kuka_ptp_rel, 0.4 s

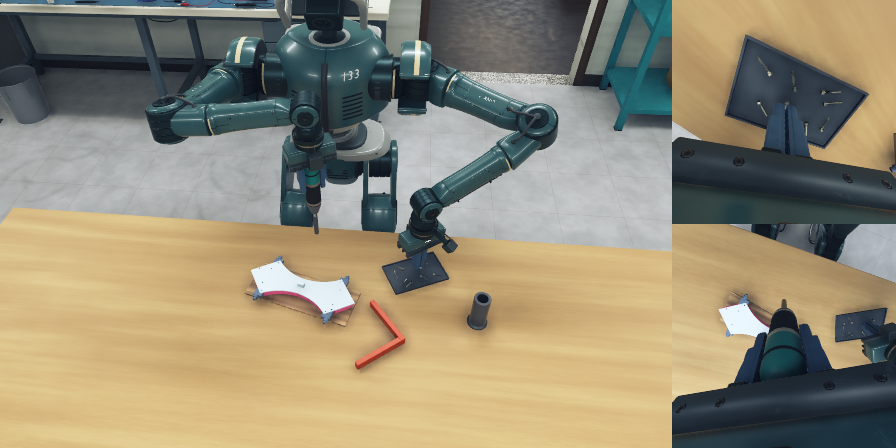R joints 101 18 -83 113 -76 96 -113, 331 -11 264, -1 -1 -100, -48 87 0, 36. L joints 90 61 -120 122 -107 64 101, 350 251 28, 0 -2 -100, 59 -81 2, 2. Torso joints 366. Base. Camera 1281 192 1123, -69 -11 -72, -12 99 -4

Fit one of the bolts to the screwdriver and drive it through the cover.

R: GRIP(26.4)
L: PTP_REL {A1 -0.31, A2 0.57, A3 5.59, A4 -3.34, A5 13.79, A6 -8.72, A7 -32.34}
L: GRIP(0.1)
